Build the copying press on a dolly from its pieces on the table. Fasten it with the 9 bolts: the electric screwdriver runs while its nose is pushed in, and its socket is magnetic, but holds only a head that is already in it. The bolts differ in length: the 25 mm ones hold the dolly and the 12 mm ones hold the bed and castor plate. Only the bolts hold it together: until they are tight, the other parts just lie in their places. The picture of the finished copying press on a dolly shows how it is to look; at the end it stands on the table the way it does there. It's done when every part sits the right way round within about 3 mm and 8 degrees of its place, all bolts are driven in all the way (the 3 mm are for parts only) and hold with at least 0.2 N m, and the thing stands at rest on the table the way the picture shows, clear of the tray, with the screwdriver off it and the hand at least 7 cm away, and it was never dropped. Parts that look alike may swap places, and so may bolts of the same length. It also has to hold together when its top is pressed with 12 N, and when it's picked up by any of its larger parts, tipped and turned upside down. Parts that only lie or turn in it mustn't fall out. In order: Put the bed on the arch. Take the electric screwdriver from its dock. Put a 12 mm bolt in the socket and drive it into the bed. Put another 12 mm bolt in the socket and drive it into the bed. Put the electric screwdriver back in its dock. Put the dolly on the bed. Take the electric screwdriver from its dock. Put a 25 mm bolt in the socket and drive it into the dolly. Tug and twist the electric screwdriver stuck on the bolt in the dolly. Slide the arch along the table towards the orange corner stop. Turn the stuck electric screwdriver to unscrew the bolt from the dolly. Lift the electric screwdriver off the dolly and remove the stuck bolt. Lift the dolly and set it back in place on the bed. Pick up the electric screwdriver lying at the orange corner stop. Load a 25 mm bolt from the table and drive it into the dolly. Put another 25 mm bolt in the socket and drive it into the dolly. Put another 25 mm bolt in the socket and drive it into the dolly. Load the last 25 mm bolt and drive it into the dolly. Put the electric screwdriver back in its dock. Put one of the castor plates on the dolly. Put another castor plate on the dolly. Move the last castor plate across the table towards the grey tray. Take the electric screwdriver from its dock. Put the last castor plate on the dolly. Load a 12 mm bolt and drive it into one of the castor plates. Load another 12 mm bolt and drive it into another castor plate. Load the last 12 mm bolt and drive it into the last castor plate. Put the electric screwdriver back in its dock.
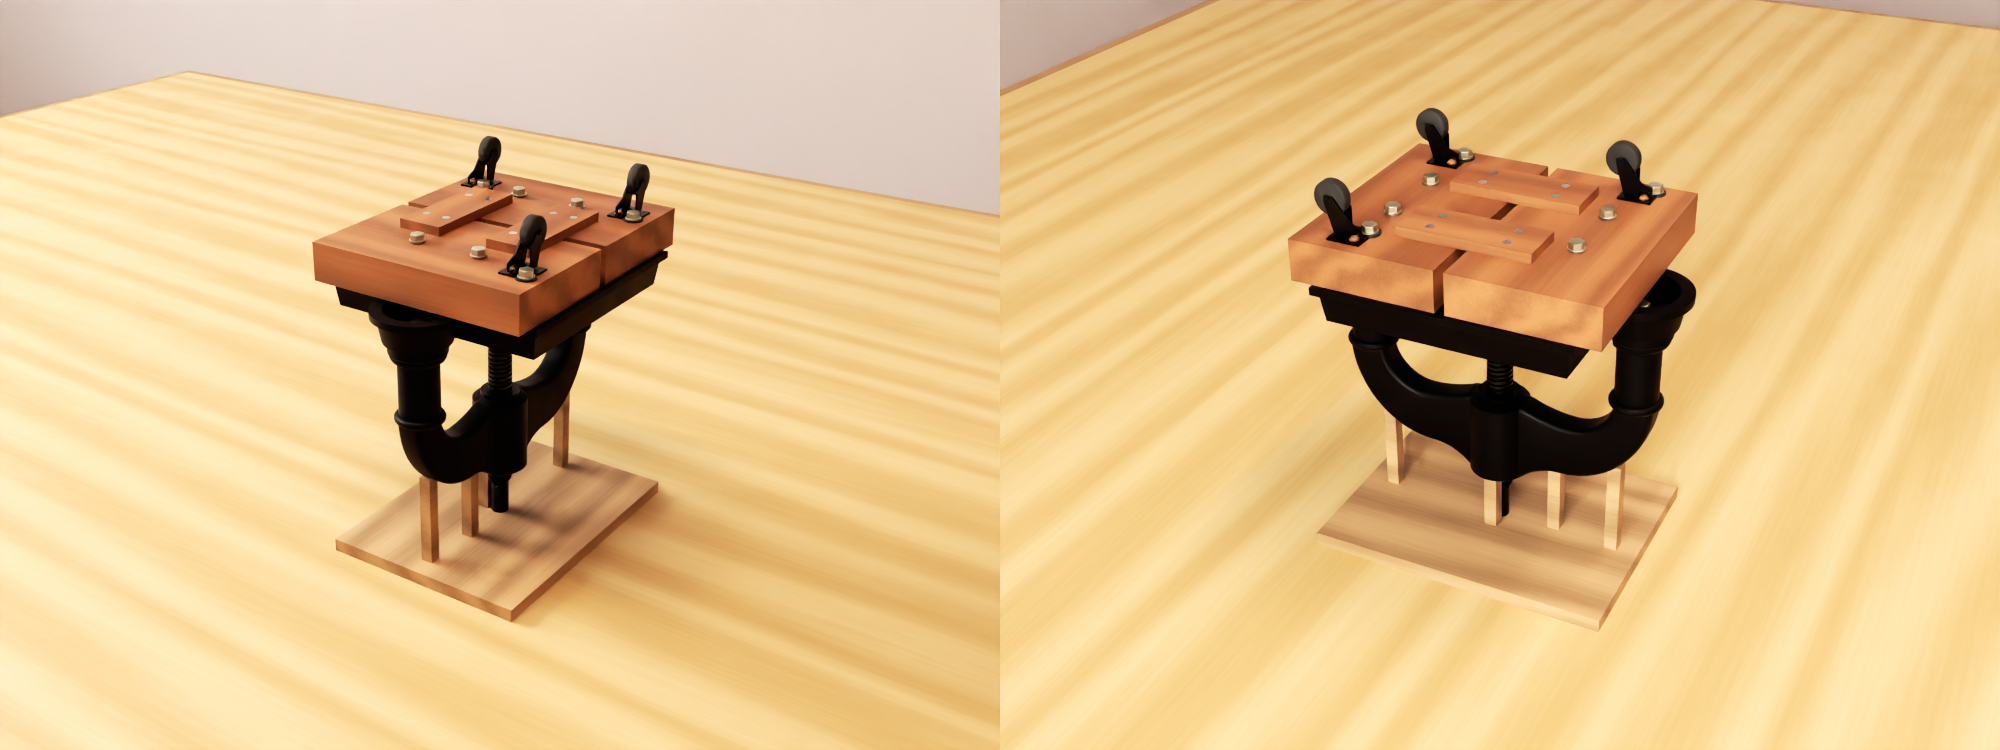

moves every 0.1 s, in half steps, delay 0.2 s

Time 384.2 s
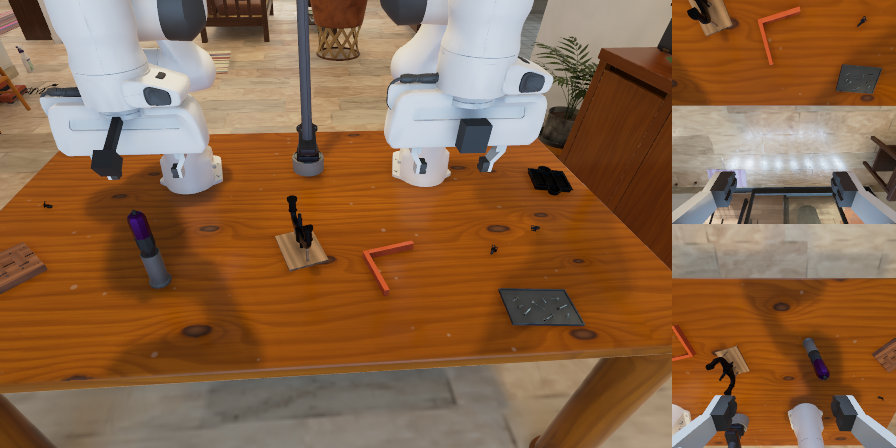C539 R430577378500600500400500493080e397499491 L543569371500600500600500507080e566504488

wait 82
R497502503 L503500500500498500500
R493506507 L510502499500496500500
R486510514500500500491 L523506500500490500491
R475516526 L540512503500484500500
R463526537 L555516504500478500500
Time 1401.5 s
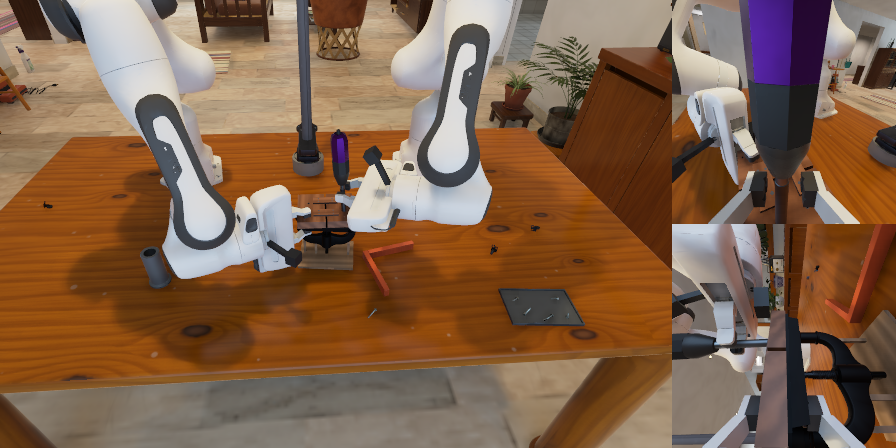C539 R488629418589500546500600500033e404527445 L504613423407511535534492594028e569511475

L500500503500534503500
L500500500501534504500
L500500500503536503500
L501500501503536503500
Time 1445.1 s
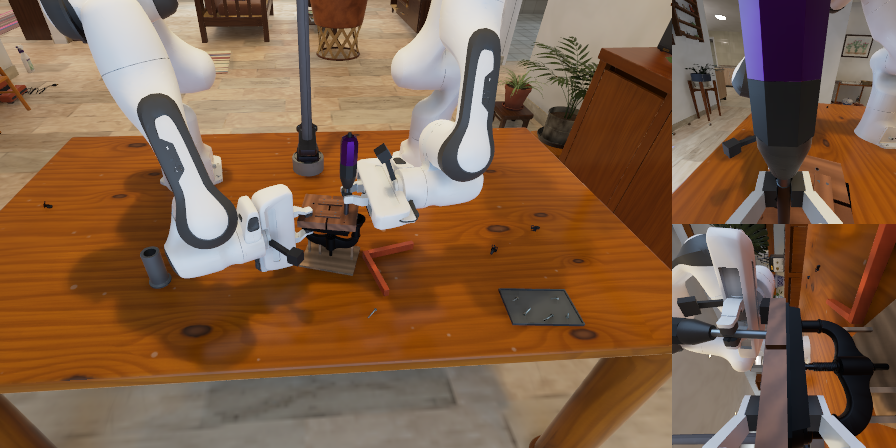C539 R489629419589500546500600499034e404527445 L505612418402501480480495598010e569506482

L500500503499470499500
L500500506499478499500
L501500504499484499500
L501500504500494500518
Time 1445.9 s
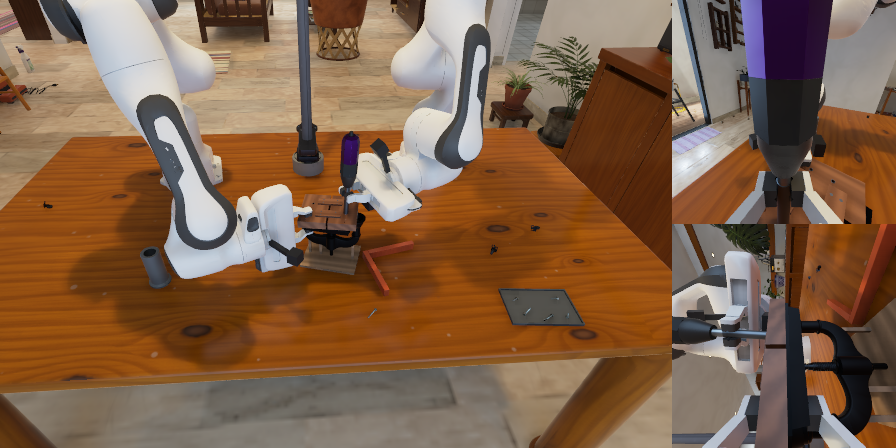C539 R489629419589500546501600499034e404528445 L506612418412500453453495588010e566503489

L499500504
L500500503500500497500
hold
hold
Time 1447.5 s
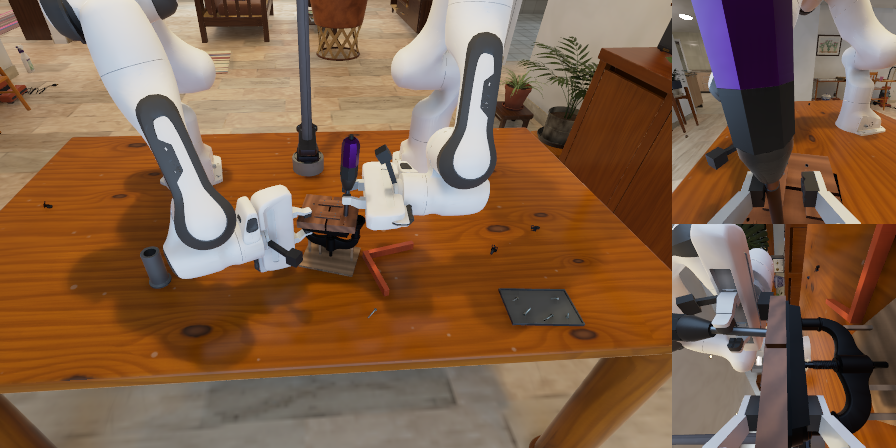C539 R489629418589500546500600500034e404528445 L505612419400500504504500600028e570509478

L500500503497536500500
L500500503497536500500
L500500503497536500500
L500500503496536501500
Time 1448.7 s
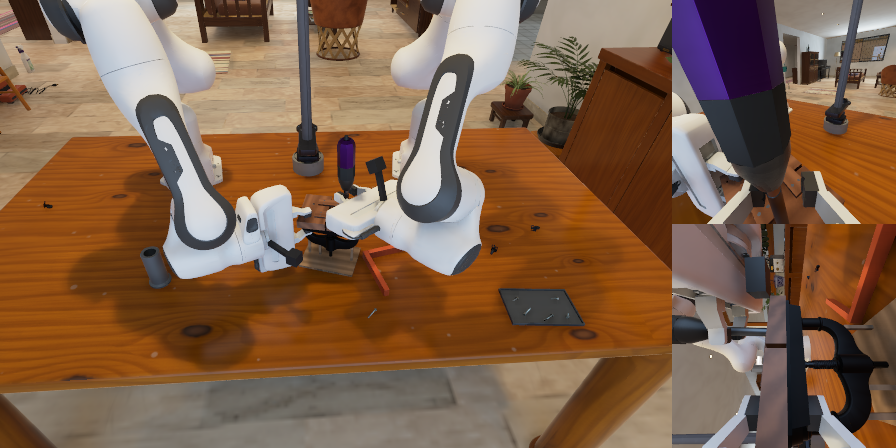C539 R488629418589500546500600500034e404528445 L506612421435503576576507564028e567526457

L501500501497530500500
L500500500499522501500
L500500500500514500500
L499500501500506500500
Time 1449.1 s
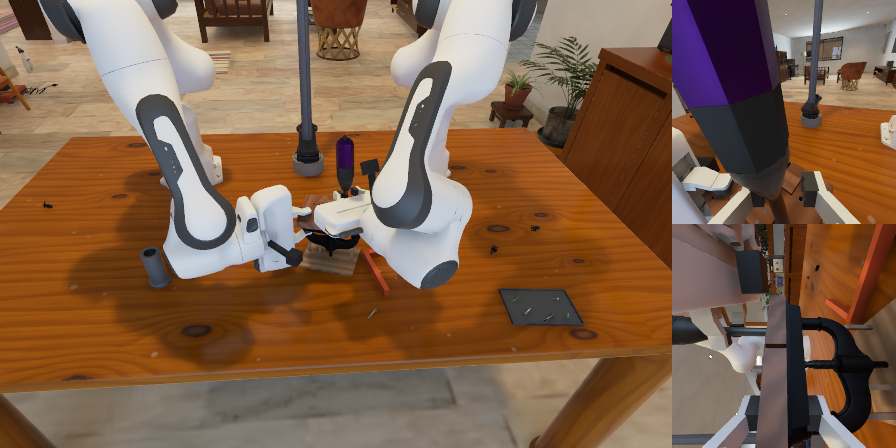C539 R488629418589500546500600500034e404528445 L507612421454505588588508546028e564532453

hold
hold
L500500500
hold
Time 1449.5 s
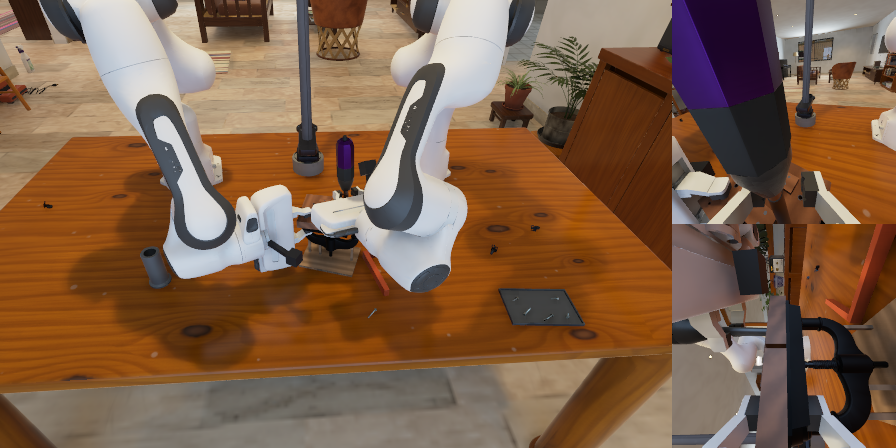C539 R488629418589500546500600500034e404527445 L507612421456505590590508543028e564532453

hold
hold
hold
hold
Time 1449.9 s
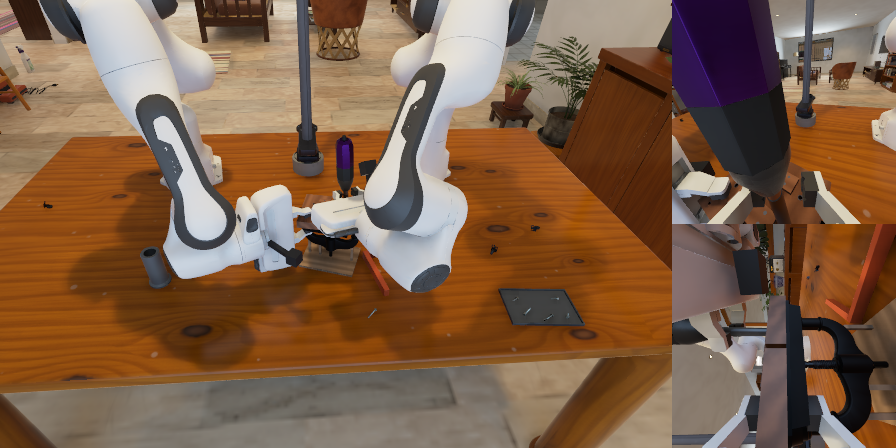C539 R488629418589500546500600500034e404528445 L507612421456505590590508544028e564532453

hold
hold
hold
hold
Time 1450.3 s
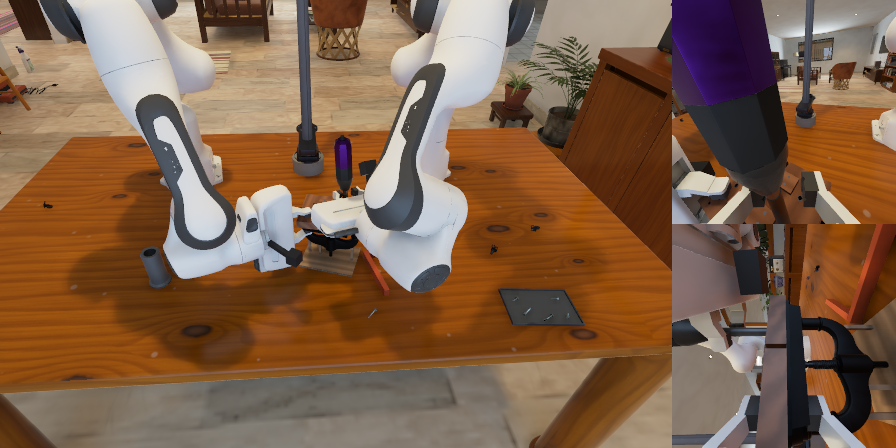C539 R488629418589500546500600500034e404527445 L507612421456505590590508544028e564532453

hold
hold
hold
hold
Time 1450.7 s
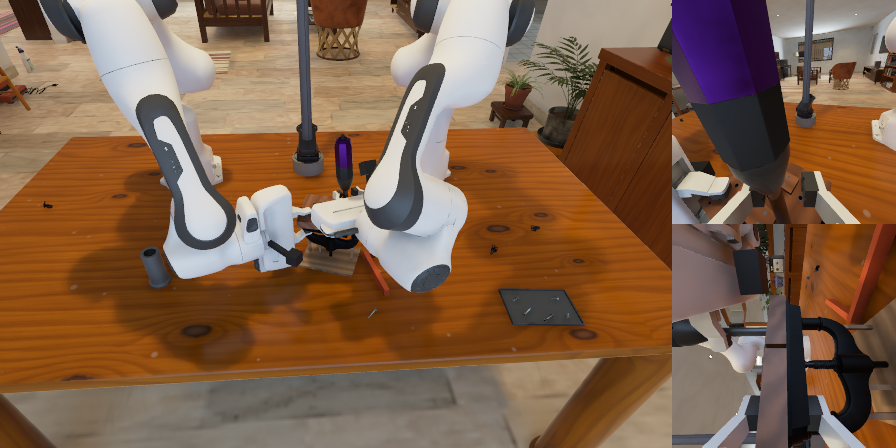C539 R488629418589500546500600500033e404528445 L507612421456505590590508544028e564532453

hold
hold
hold
hold
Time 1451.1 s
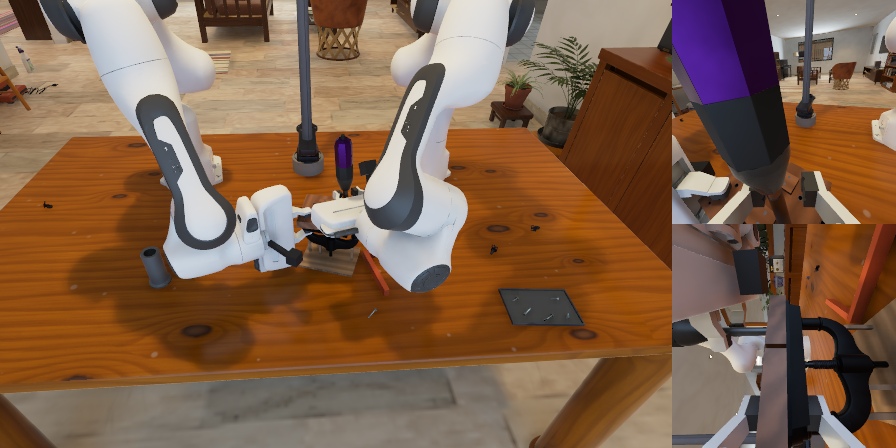C539 R489629418589500546500600500034e404528445 L507612421456505590590508544028e564532453

hold
hold
hold
hold
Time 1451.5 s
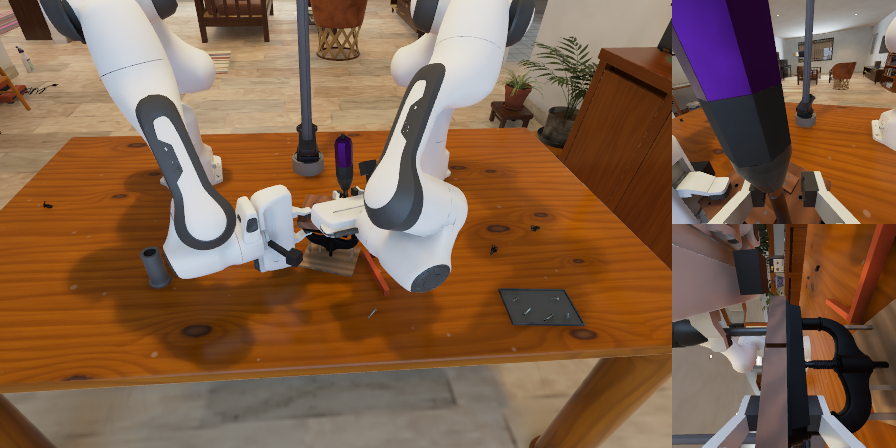C539 R488629418589500546500600500034e404528445 L507612421456505590590508544028e564532453

hold
hold
hold
hold
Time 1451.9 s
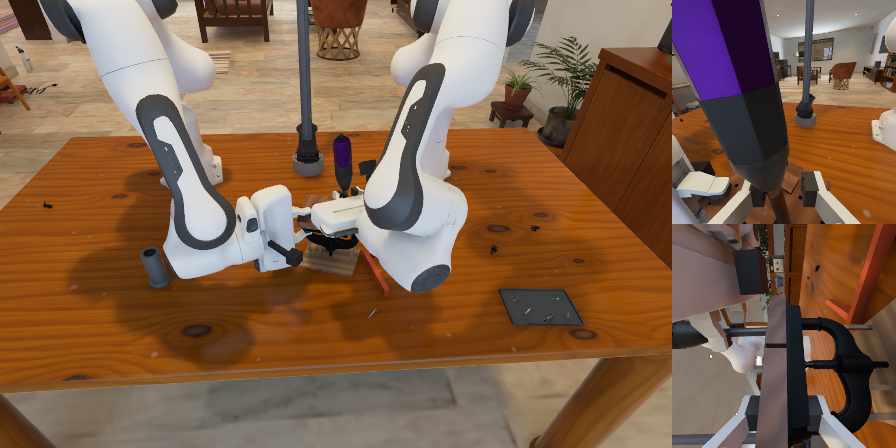C539 R488629418589500546500600500034e404528445 L507612421456505590590508544028e564532453

hold
hold
hold
hold
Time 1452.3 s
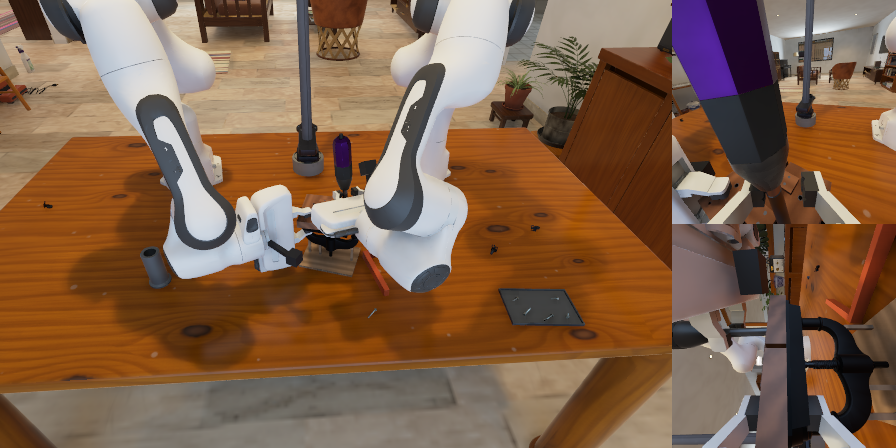C539 R489629418589500546500600500034e404528445 L507612421456505590590508544028e564532453

hold
hold
hold
hold
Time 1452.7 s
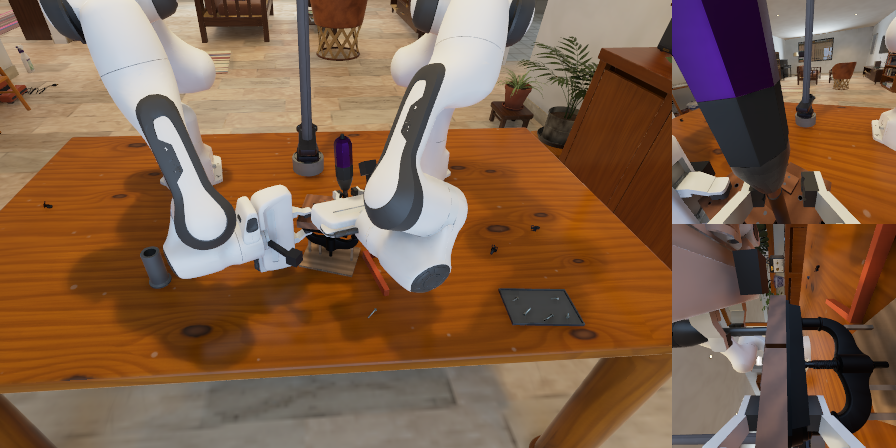C539 R489629418589500546500600500033e404528445 L507612421456505590590508544028e564532453

hold
hold
hold
hold
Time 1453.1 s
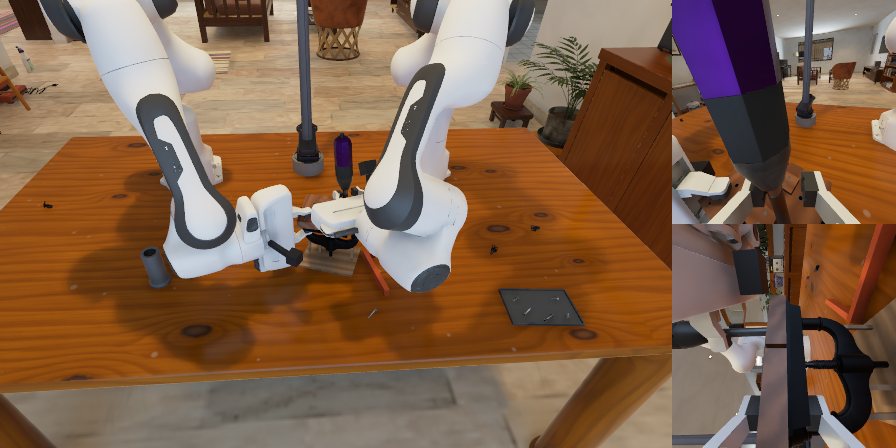C539 R489629418589500546500600500033e404527445 L507612421456505590590508544028e564532453

hold
hold
hold
hold
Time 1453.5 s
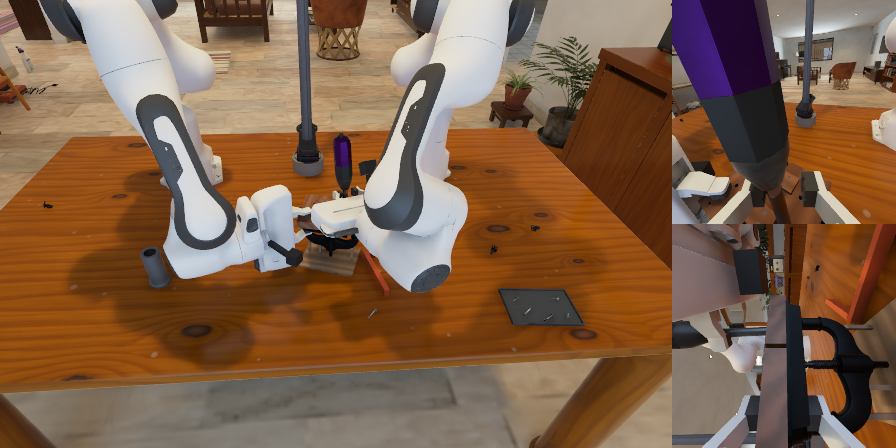C539 R489629418589500546500600500034e404528445 L507612421456505590590508544028e564532453

hold
hold
hold
hold
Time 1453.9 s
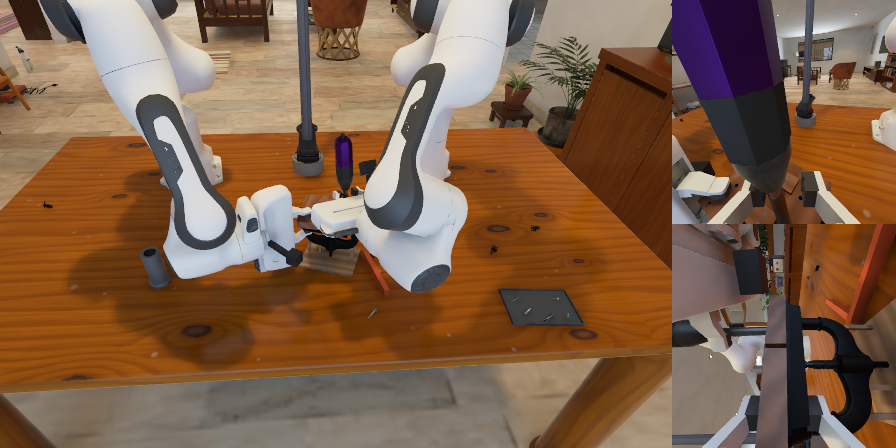C539 R489629418589500546500600500033e404528445 L507612421456505590590508544028e564532453

hold
hold
hold
hold
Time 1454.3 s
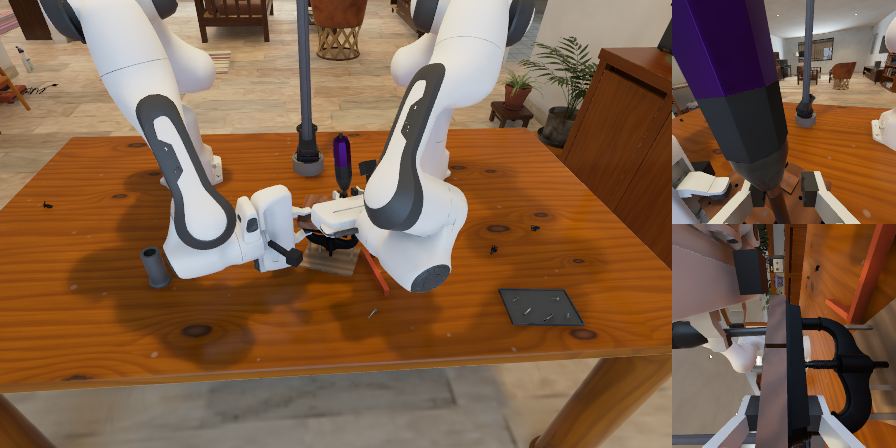C539 R489629418589500546500600500033e404528445 L507612421456505590590508544028e564532453

hold
hold
hold
hold
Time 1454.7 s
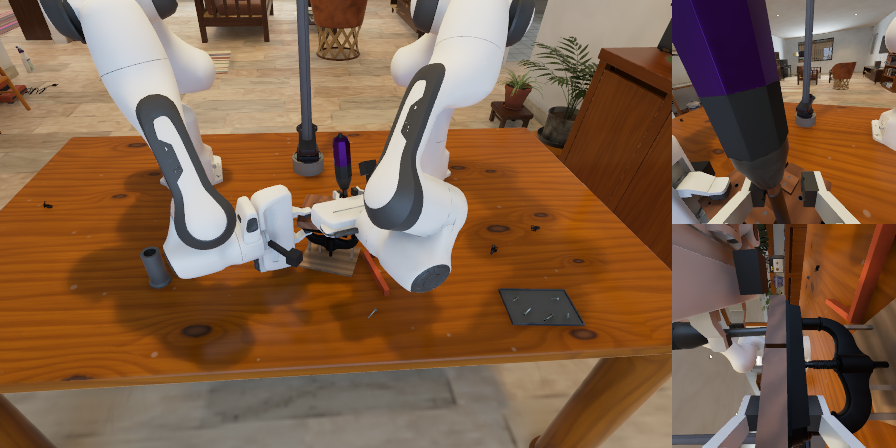C539 R489629418589500546500600500033e404528445 L507612421456505590590508544028e564532453

hold
hold
hold
hold
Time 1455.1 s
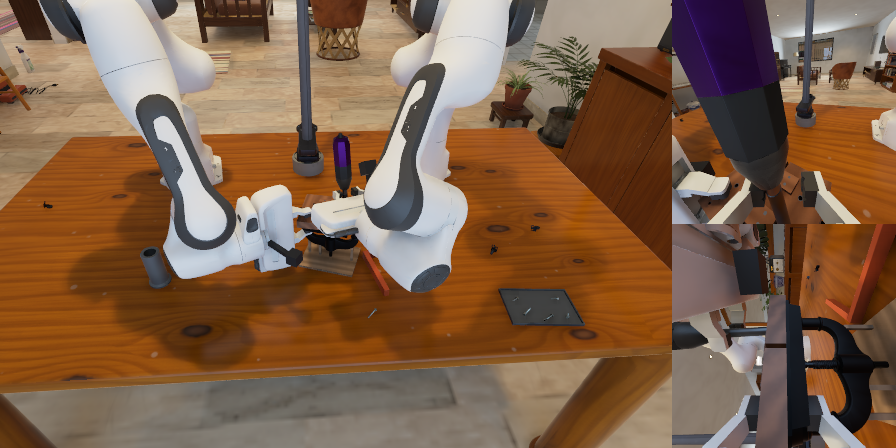C539 R489629418589500546500600500033e404528445 L507612421456505590590508544028e564532453

hold
hold
hold
hold
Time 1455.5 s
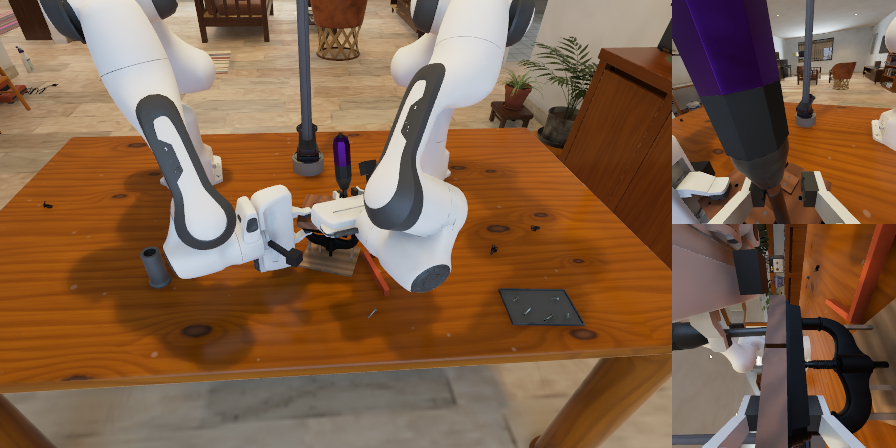C539 R488629418589500546500600500033e404528445 L507612421456505590590508544028e564532453

hold
hold
hold
hold
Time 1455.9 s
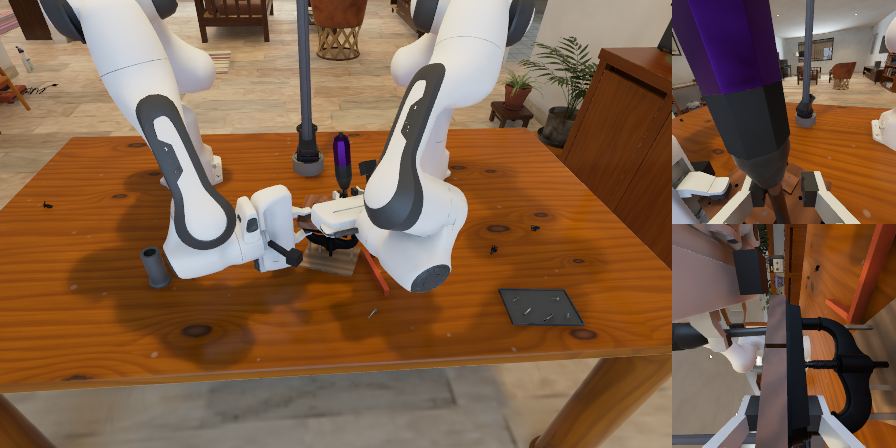C539 R488629418589500546500600500033e404528445 L507612421456505590590508544028e564532453

hold
hold
hold
hold
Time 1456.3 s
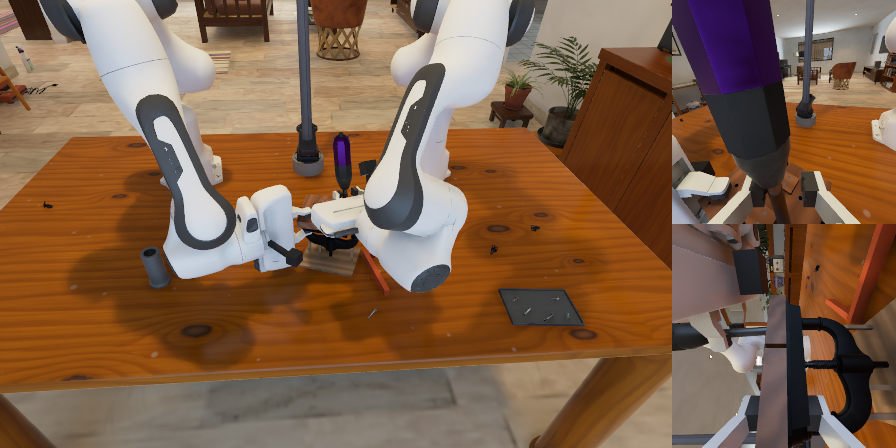C539 R488629418589500546500600500033e404528445 L507612421456505590590508544028e564532453

hold
hold
hold
hold
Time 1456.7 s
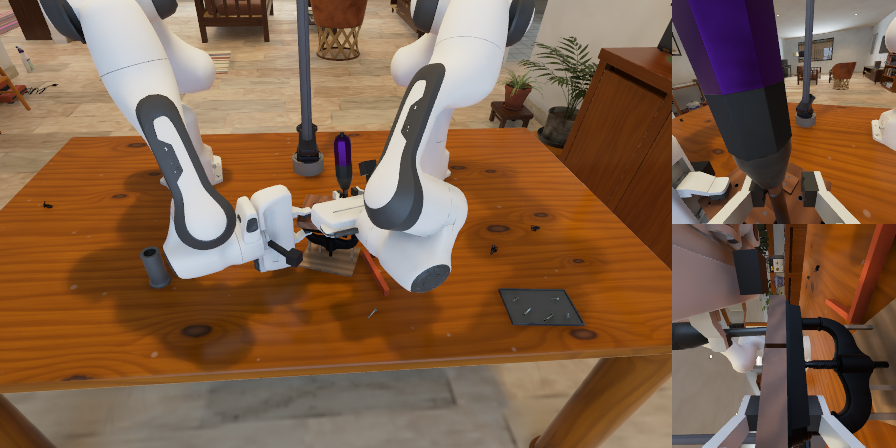C539 R488629418589500546500600500033e404528445 L507612421456505590590508544028e564532453

hold
hold
hold
hold
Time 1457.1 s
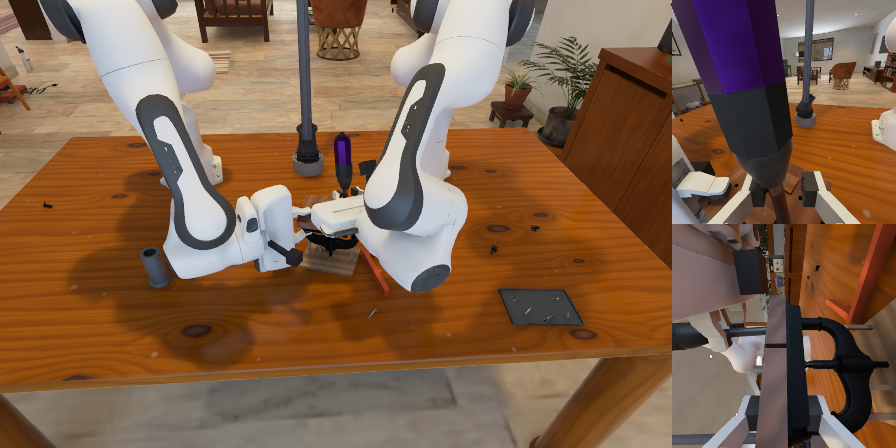C539 R488629418589500546500600500033e404528445 L507612421456505590590508544028e564532453

hold
hold
hold
hold
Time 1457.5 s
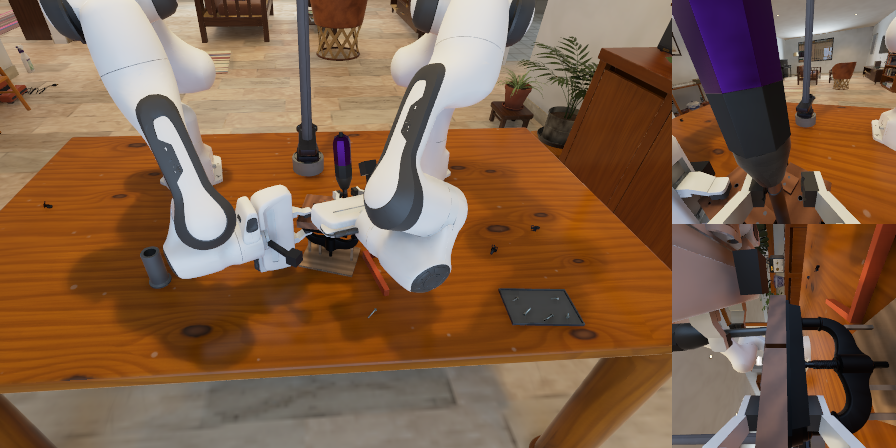C539 R488629418589500546500600500033e404528445 L507612421456505590590508544028e564532453

hold
hold
hold
L499500499499500496500
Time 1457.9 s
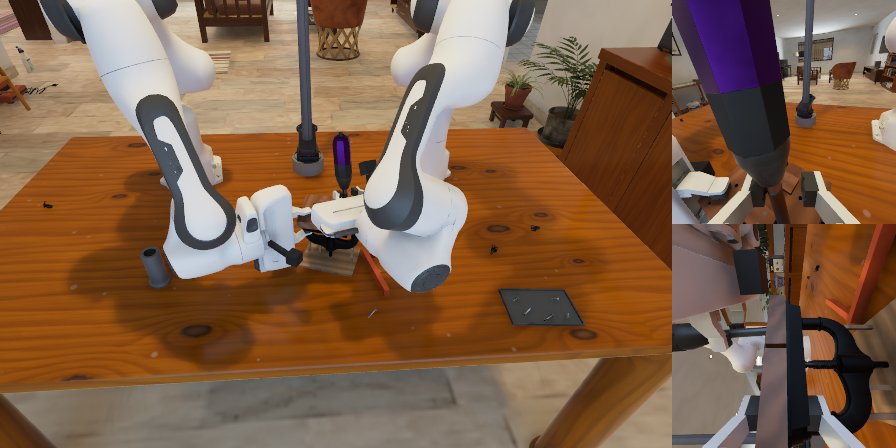C539 R488629418589500546500600500033e404528445 L507612421456505590590508544028e564532453

L497502497499500490500
L497502497496500484500
L497502494496500482500
L497500494497500483500
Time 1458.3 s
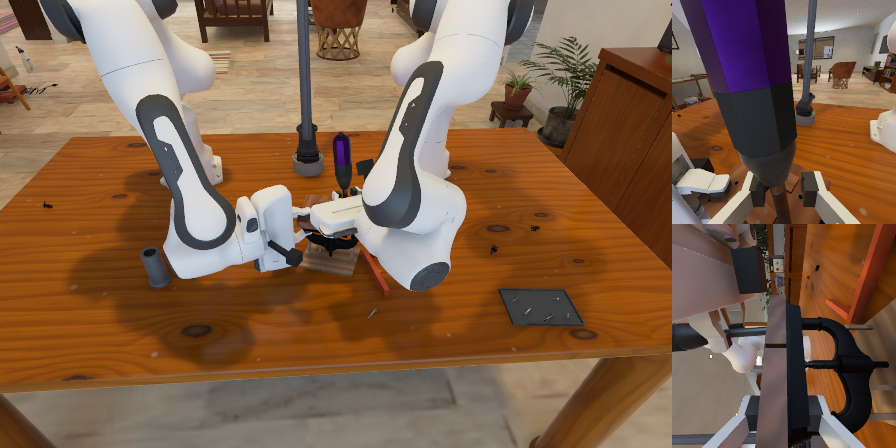C539 R488629418589500546500600500033e404528445 L506613421456509590590502544028e563531454

L499502499497500489472
L500500500
hold
hold
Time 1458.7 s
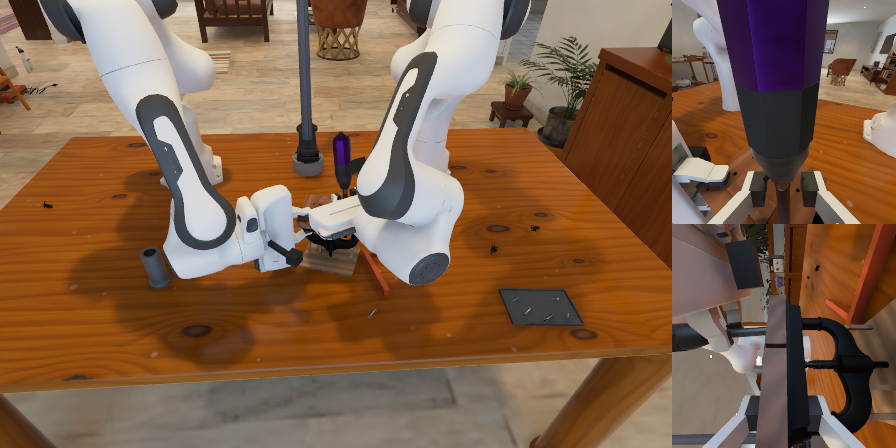C539 R488629418589500546500600500033e404528445 L506613420457514589590496544028e562530455

L500500500501500499500
hold
L499500501501498501500
L497498503500490503500
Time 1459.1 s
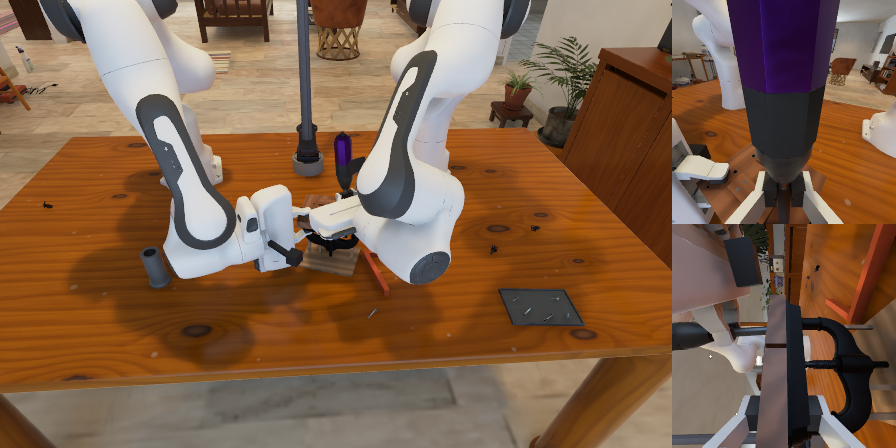C539 R488629418589501546500600500034e404527445 L506613420458515589590494543011e562530455

L497498500500484503500
L497498500500474503500
L496500501501470501500
L496500501501464501500
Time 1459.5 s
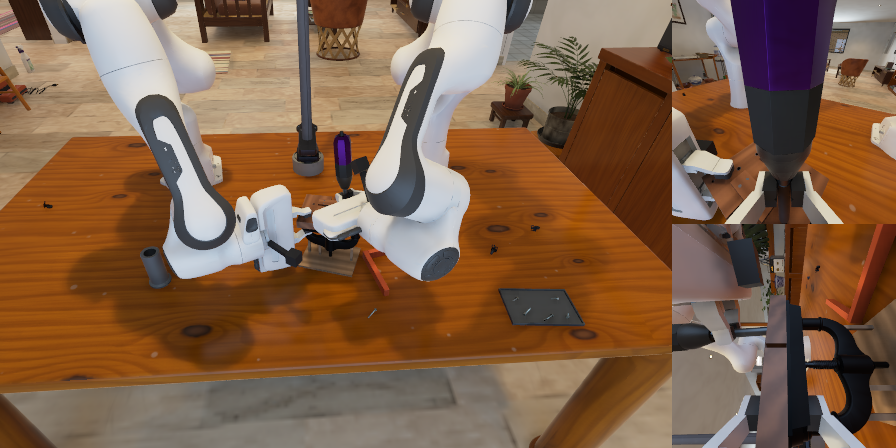C539 R488629418589500546500600500034e404528445 L506613419448515584584495554011e564527457

L496500501500462503500
L496500501499464501500
L493500501500462503500
L494500500500464503500
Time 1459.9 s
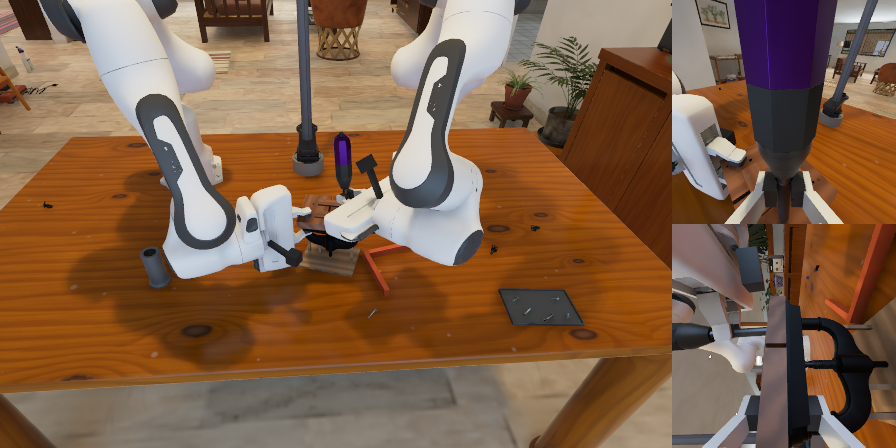C539 R488629418589500546500600500034e404527445 L506613419427515567567495574011e566520463

L496500499500464503500
L494500500499464501500
L496500499500464500500
L496500499500464503500
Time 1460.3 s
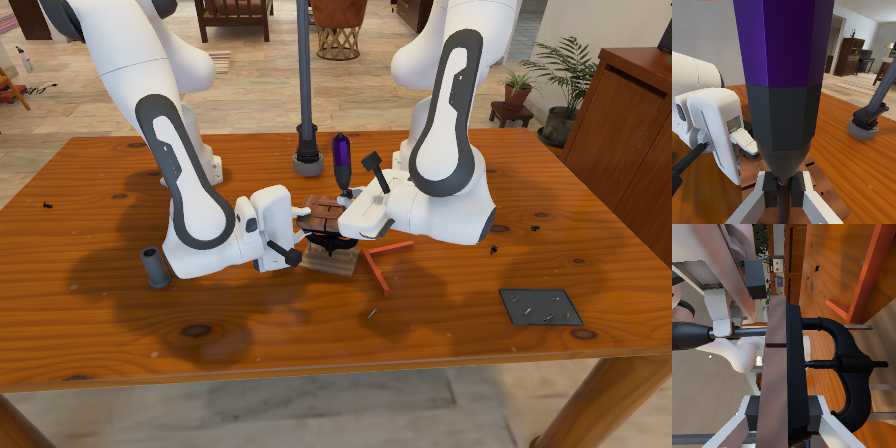C539 R488629418589500546500600500034e404527445 L505613418413515548548495588011e568516468

L497500500500464503500
L496500499500464500500
L497498500500466500500
L496498501499466501500
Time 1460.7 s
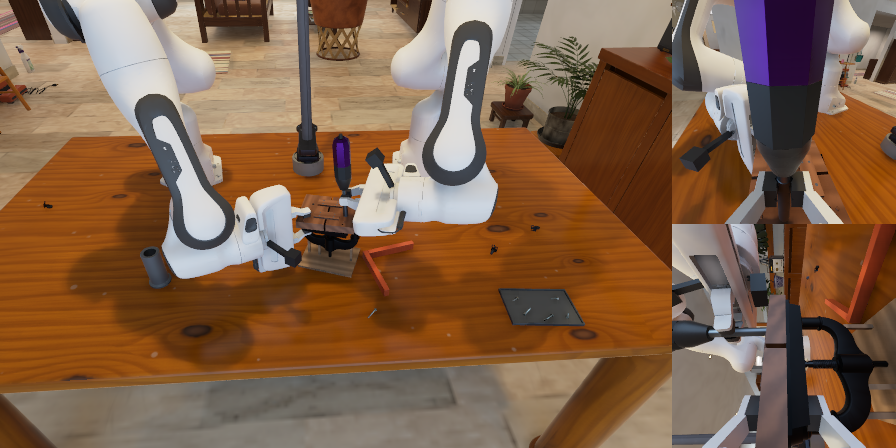C539 R488629418589500546500600500033e404527445 L505613417404514522522495597011e568510475

L494500500499464501500
L494498500500466500500
L496498501500466500500
L496498499500466500500
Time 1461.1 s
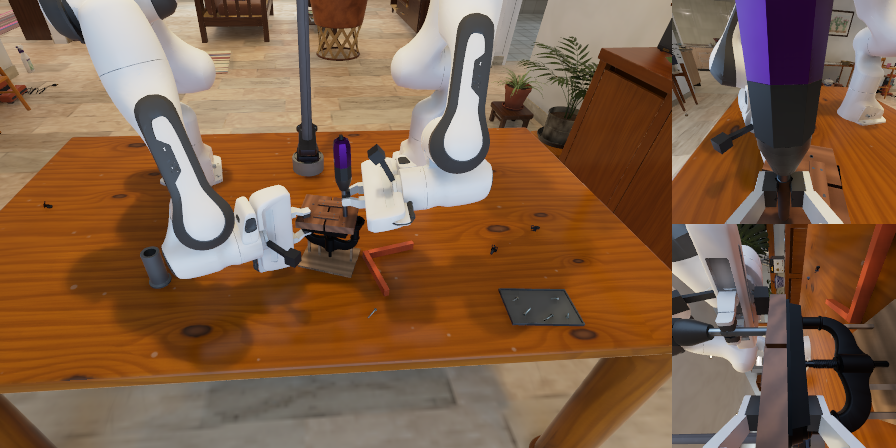C539 R488629418589500545500600500033e403527445 L505613417401515497496495600011e568506483

L496498501500466500500
L494498500499466501500
L494498500499468501500
L494500500500474503500
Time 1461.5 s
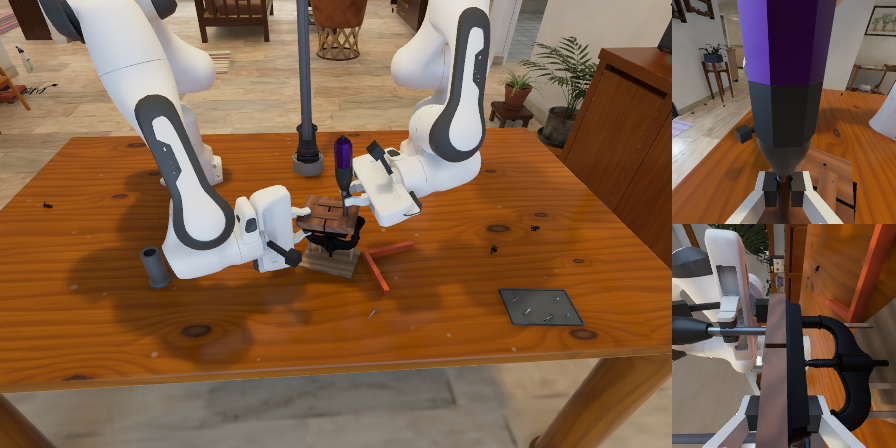C539 R488629418589500546500600500034e403528445 L506613416406516471470495595011e566503490

L493500501499480501500
hold
hold
L493500501499498501500
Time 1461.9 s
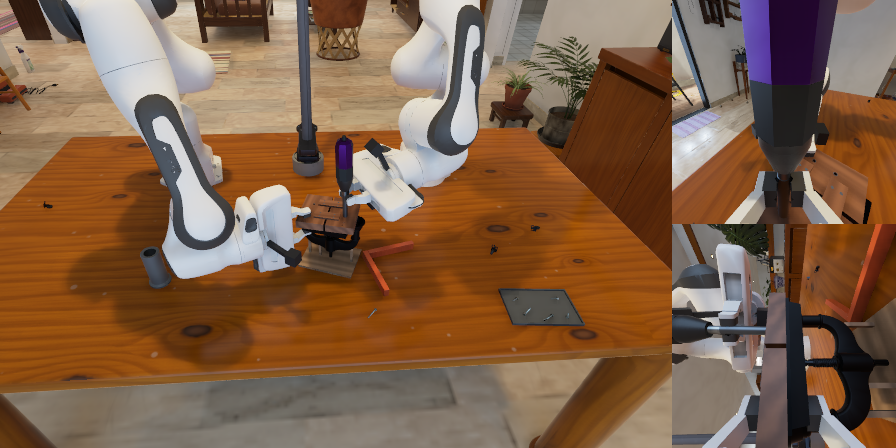C539 R488629418589500545500600500034e403527445 L506613416412516455454495588011e565501496

hold
hold
hold
hold
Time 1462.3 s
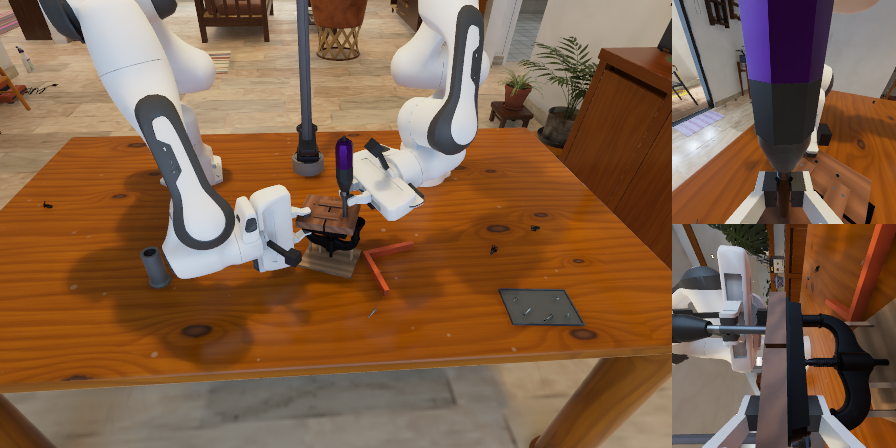C539 R488629418589500545500600500034e403527445 L506613416413515453452495588010e565501496

hold
hold
hold
hold
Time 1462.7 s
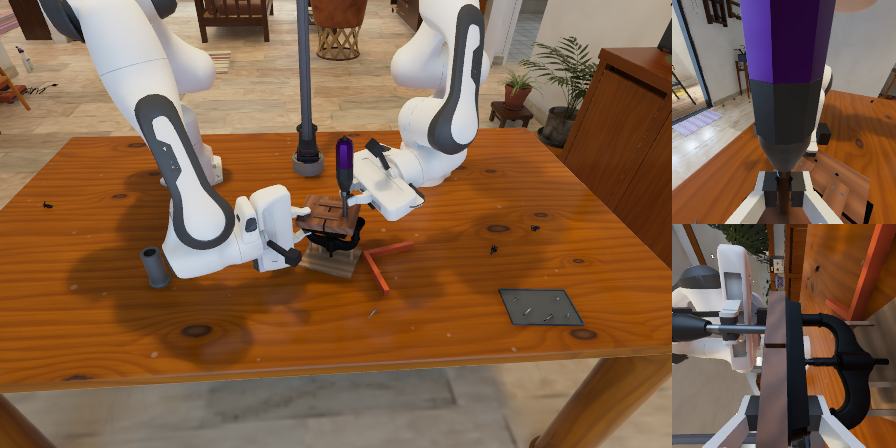C539 R488629418589500545500600500034e403527445 L506613416413516454453495588010e565501496

hold
hold
hold
L492498500
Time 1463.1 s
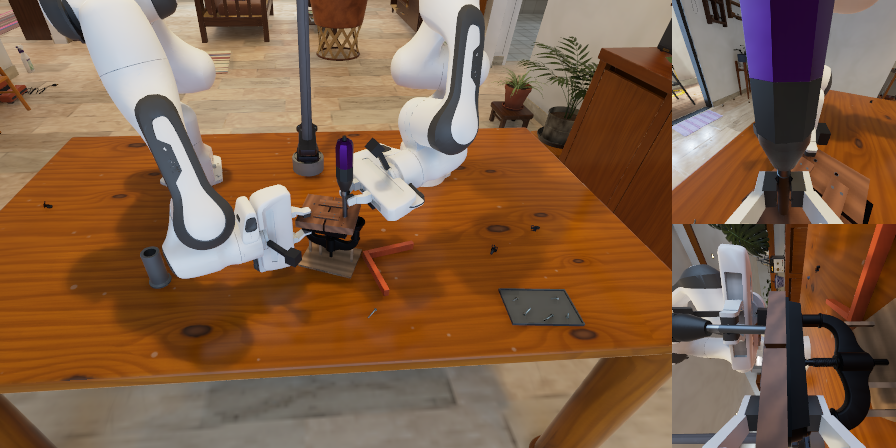C539 R488629418589500545500600500034e403527445 L506613416413515454453495588011e565501496

hold
hold
hold
hold
